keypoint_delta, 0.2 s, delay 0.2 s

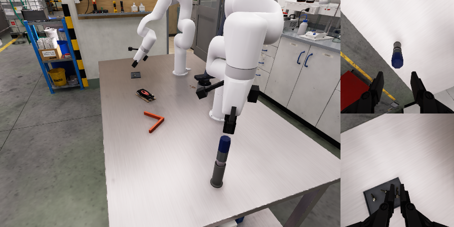R -287 561 1547, -57 81 12, 21 1 98, 11. L 180 349 475, 0 100 0, 29 0 96, 54. Camera 645, 0 56 83, 100 0 0

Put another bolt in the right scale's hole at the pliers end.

R498497484502500515501501493 L500500500
